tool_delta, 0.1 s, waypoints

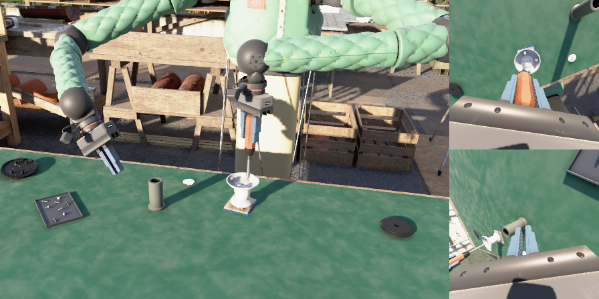R -279 555 1048, 53 79 -30, -76 60 24, 8. L 79 449 1054, 0 100 0, -64 0 77, 29. Base. Camera 668, 1 42 91, 100 -3 0

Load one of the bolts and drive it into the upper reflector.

R521534493486497460501 L501500499501500500471 B500499500
